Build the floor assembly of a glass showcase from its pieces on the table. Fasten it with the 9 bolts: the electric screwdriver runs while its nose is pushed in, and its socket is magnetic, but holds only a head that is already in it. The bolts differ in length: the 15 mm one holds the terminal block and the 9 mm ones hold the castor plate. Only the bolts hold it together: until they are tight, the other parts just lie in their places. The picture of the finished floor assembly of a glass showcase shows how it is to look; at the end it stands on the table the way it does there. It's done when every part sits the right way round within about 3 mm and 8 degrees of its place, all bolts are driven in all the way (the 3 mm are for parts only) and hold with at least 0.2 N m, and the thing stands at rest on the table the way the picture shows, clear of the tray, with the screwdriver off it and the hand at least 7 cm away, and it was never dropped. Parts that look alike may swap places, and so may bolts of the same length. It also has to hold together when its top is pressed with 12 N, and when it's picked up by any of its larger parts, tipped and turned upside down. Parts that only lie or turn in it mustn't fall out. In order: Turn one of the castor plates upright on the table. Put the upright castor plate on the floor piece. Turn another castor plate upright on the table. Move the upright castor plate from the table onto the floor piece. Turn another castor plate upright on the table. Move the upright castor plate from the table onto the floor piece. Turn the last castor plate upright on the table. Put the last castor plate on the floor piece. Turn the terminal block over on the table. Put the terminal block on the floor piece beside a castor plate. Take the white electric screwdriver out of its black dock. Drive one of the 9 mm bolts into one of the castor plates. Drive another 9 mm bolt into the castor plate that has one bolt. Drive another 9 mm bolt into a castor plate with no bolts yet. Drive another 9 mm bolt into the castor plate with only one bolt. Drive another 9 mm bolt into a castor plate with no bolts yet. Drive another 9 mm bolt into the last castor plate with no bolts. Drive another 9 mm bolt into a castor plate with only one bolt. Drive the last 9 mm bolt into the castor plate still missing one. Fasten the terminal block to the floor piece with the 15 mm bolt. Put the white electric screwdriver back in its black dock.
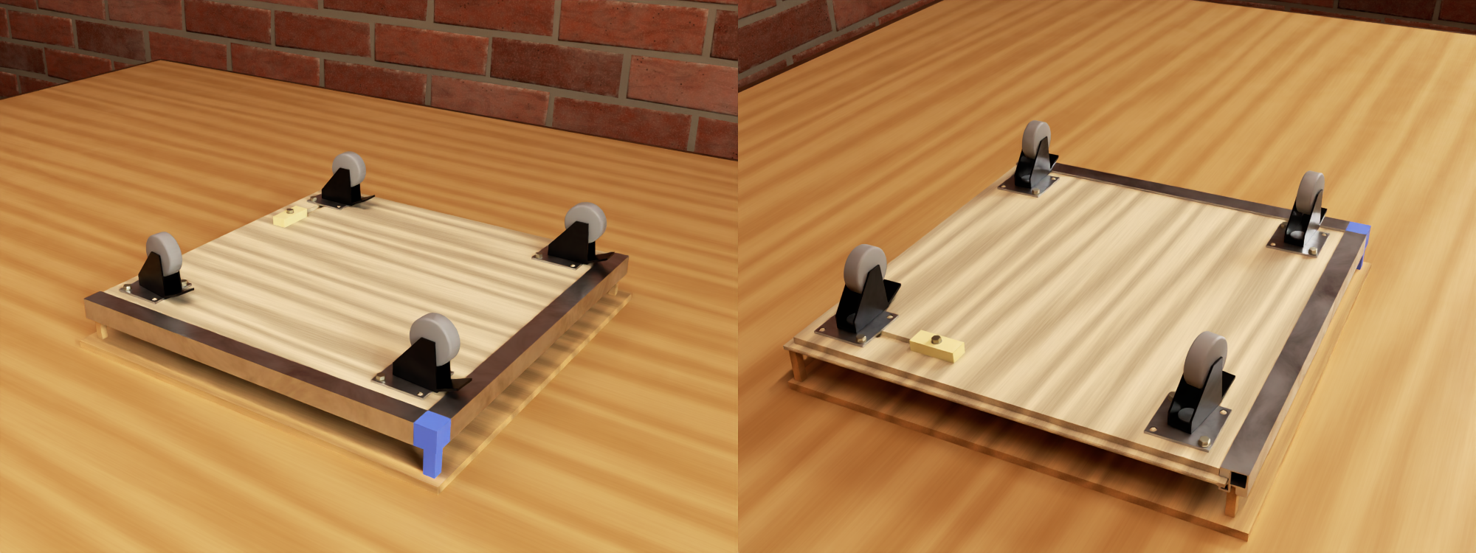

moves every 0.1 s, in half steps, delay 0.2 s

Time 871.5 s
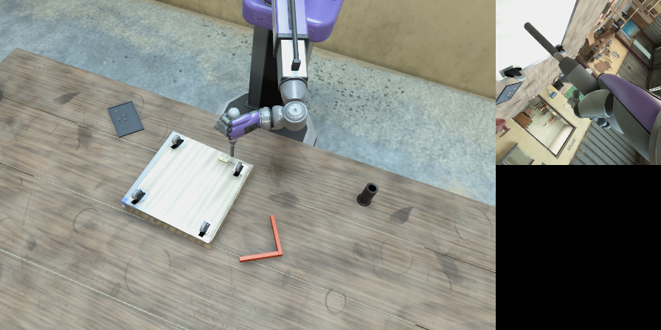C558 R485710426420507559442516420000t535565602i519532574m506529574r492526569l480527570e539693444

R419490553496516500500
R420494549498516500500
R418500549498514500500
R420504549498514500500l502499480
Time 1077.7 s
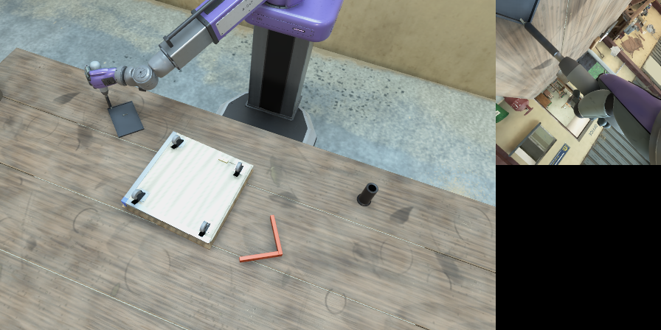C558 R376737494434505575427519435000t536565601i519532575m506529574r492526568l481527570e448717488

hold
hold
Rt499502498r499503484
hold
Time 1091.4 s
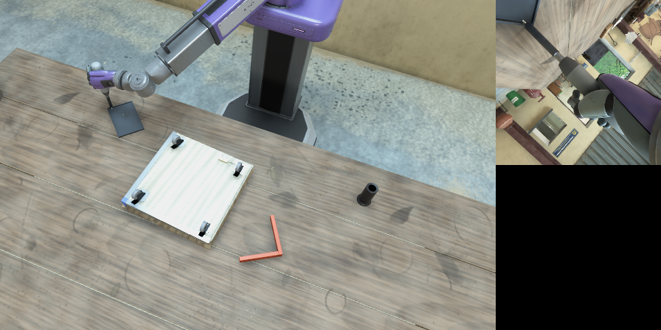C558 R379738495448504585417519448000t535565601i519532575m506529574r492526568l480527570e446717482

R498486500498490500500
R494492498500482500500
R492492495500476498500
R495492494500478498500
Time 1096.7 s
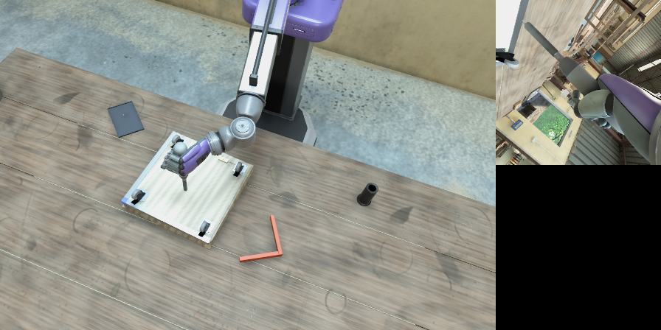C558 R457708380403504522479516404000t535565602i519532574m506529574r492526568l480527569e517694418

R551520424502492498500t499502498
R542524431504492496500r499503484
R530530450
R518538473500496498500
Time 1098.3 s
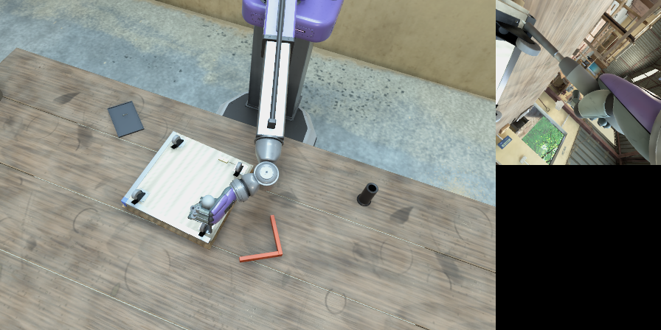C558 R472726357401504514487520403000t535565602i519532575m506529574r492526568l480527569e527709400

hold
hold
hold
Rt499502499
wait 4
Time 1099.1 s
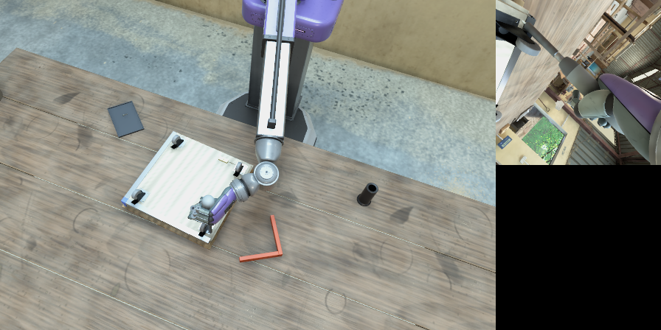C558 R472726357401505514487520403000t535565602i519532575m506529574r492526568l480527569e527709400

hold
hold
hold
Rr500503485
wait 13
Rr499503485
hold
hold
hold
R496498506
R491502509
R491504509
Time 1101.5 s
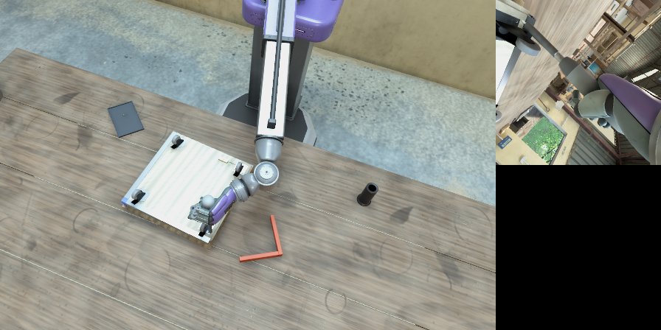C558 R472726357401505514487520403000t535565602i519532575m506529574r492526568l480527569e527709401

R494502505
R498500504l502499481
R498500504
hold
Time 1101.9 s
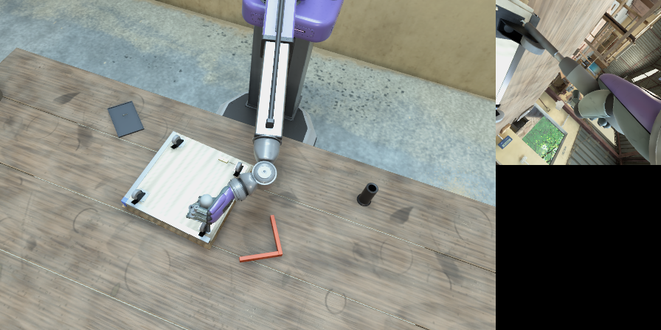C558 R471728358401505514487520403000t535565602i519532575m506529574r492526568l480527569e526710402

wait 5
R500498502
R500498504
Rl503500482
R498496504
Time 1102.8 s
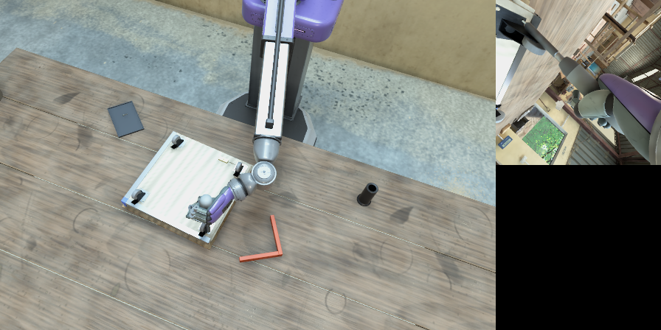C558 R471728358401505514487520403000t535565602i519532575m506529574r492526568l480527569e526710402

R498496502
Rr500503484
R500496502
hold
R498496504
R496498502
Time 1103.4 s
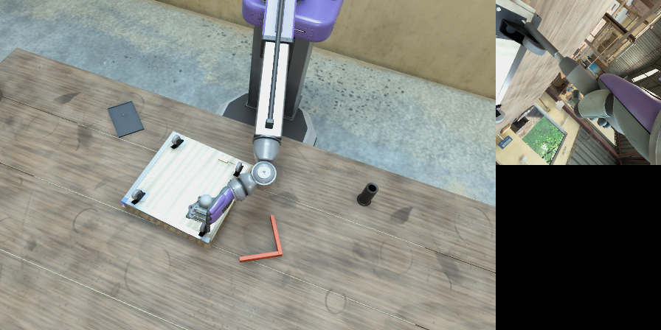C558 R471728358401505514487520403000t535565602i519532575m506529574r492526568l481527569e526710402

Rl502500482
hold
R500498502
hold
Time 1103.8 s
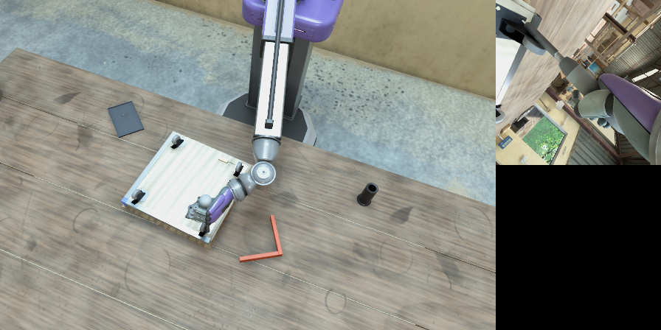C558 R470728358401505514487520403000t535565602i519532575m506529574r492526568l480527569e526710402

R500500504
hold
hold
hold
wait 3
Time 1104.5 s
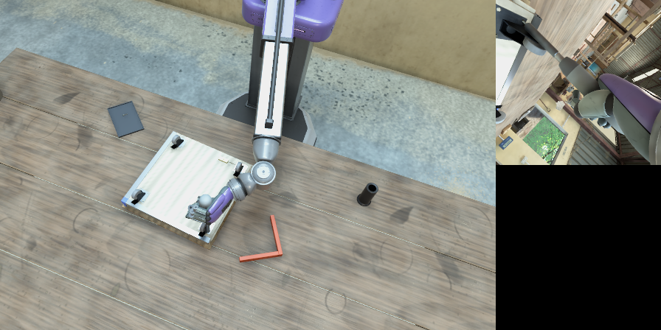C558 R470728358401505514487520403000t536566601i519532574m506529574r492526568l480527569e526710402

hold
Rr499503485
hold
hold
R500498502l502499482
hold
hold
Rl502500482
hold
hold
Rr500503484
hold
Rl503500482
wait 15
Rt500502498r500503485
Rl502500482
Rt499502499
R500496502
R500492502
R502490502
R502490504
hold
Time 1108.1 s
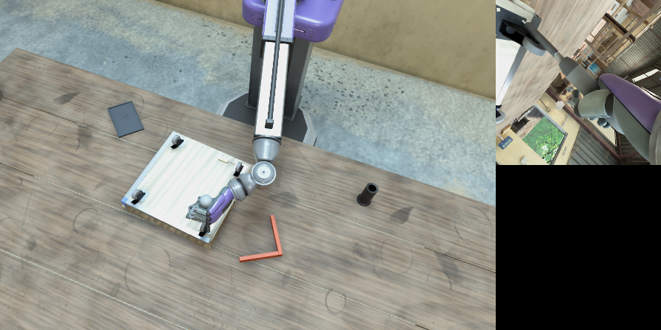C558 R471728358401505514487520403000t536565601i519532575m506529574r492526568l480527569e526710402

hold
R500498502
hold
hold
R500498504
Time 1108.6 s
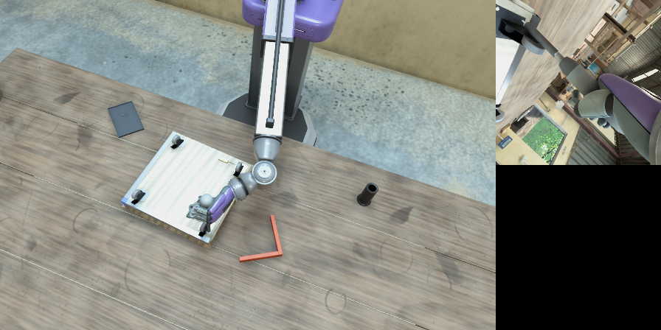C558 R471728358401505514487520403000t536565601i519532575m506529574r492526568l480527569e526710402

R498498504
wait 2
R498498500l503500482
R500496502
hold
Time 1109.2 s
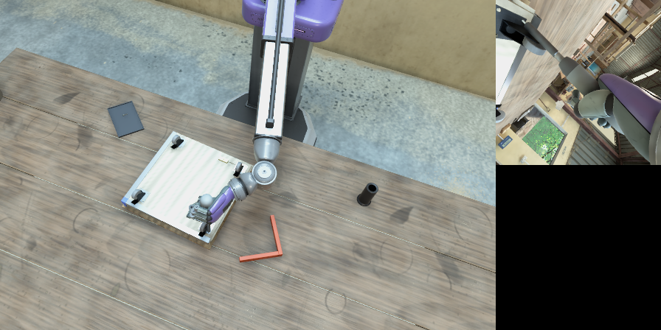C558 R471728358401505514487520403000t536565601i519532575m506529574r492526568l480527569e526710402

Rl502500482
R498496502
hold
R500498502
hold
R500496504t498502499
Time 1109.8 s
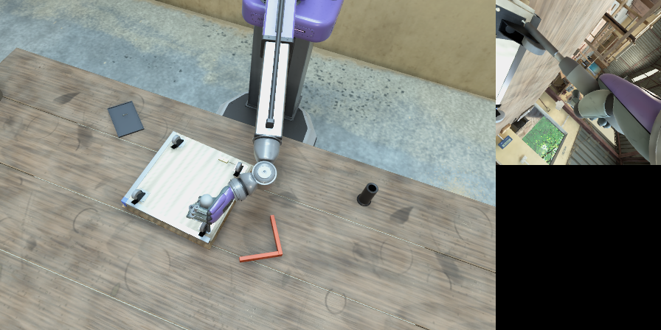C558 R471728358401505514487520403000t536565601i519532575m506529574r492526568l481527569e526710402

R498496504r499503484
R496498500
R498500500
R500500502
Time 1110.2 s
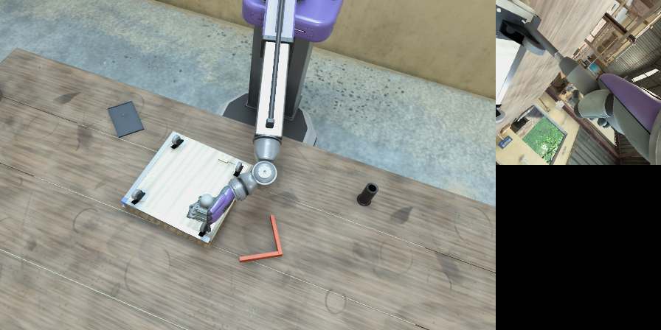C558 R471728358401505514487520403000t535565602i519532575m506529574r492526568l481527569e526710402

R500500504
R500500504
hold
hold
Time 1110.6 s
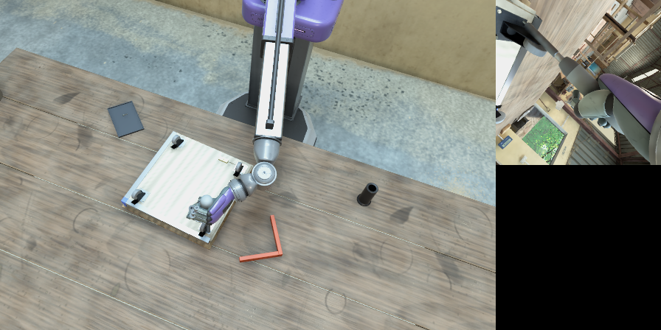C558 R471729358401504514487520403000t535565602i519532575m506529574r492526568l481527569e526711402

Rl502500482
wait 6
R498500504
R498502504498498498500
R500502502
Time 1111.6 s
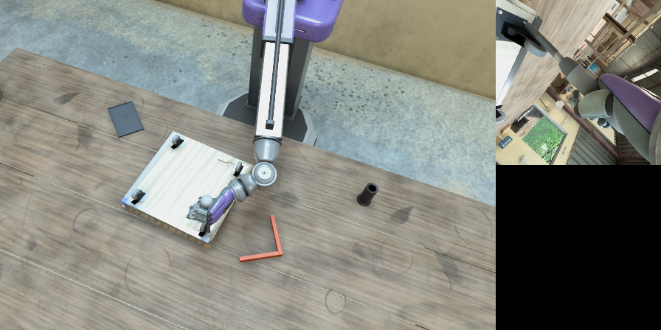C558 R471729358401504514487520403000t535565602i519532575m506529574r492526568l480527569e526711402

R500502502
R498504502
R498506502
R500508502
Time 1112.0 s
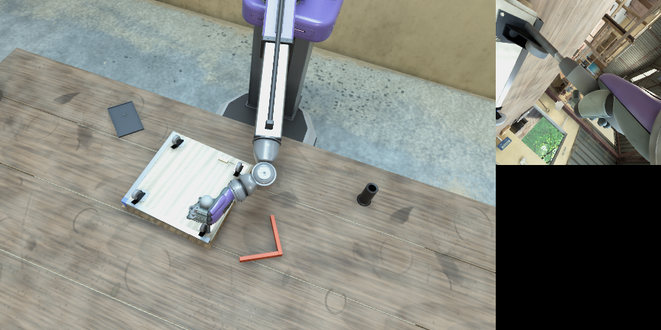C558 R471730358401505513488519403000t535565602i519532575m506529574r491526568l480527569e526712402

R500506500
R500506500
R502508502r500503484l502500482
hold
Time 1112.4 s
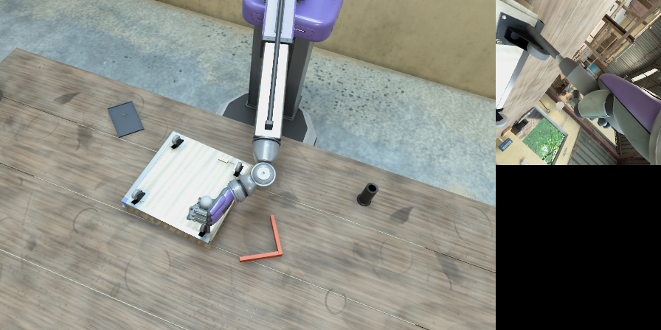C558 R471731358401506513488519403000t535565602i519532575m506529574r491526568l480527569e526712402

R502506502
R500506502r501503484
hold
R500506500
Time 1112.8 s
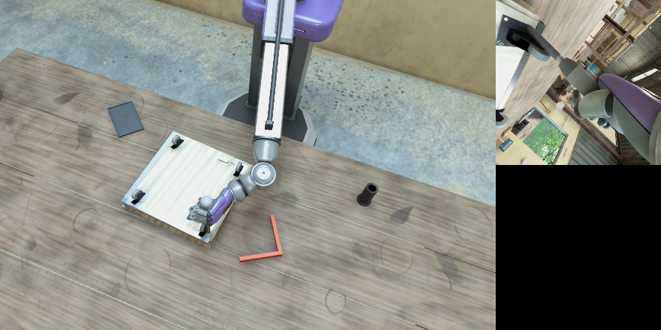C558 R471731358401506513488519403000t535565602i519532575m506529574r491526568l479527569e526712402

hold
hold
R500506502
Rl503500482
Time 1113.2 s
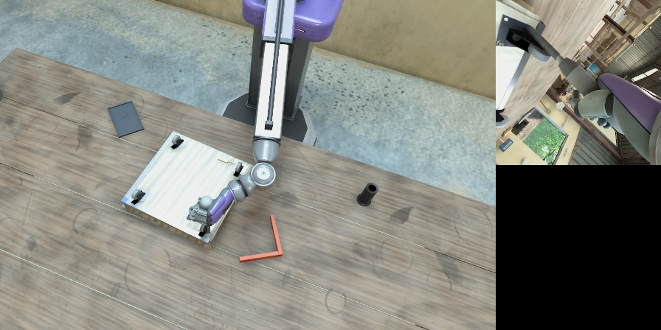C558 R471731358401506513488519403000t535565602i519532575m506529574r492526568l480527569e526712402

hold
hold
Rt499502499
hold
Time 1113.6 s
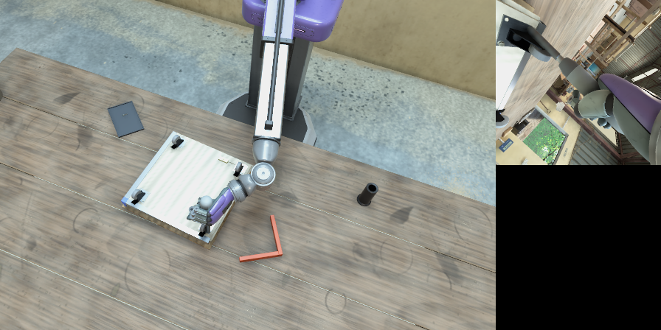C558 R471731358401506513488519403000t535565602i519532575m506529574r492526568l480527569e526713402

hold
hold
Rl503500482
hold
